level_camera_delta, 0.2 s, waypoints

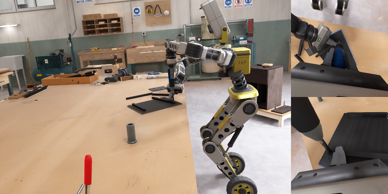R 128 484 1704, -46 57 -68, -83 0 56, 0. L 152 324 1677, 0 100 1, -17 1 -98, 35. Base. Camera 521, -2 26 97, 100 8 0

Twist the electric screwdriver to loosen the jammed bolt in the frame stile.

R501522504505501496500 L499499502498401501465 B500500500
